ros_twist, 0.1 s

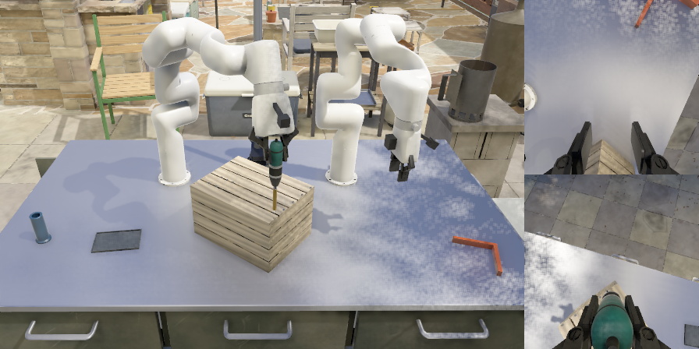R 558 48 397, 41 11 -91, 29 -96 1, 34. L 401 431 249, 0 0 -100, 98 17 0, 50. Camera 1581 5 976, -85 1 -53, 1 100 0

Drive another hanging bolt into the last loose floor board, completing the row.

right_twist: {linear: {x: 0.006, y: 0.005, z: -0.014}, angular: {x: 0.00, y: 0.00, z: 0.00}}
right_gripper: {position: 0.000}
left_twist: {linear: {x: 0.000, y: 0.000, z: 0.000}, angular: {x: 0.00, y: 0.00, z: 0.00}}
left_gripper: {position: 0.050}
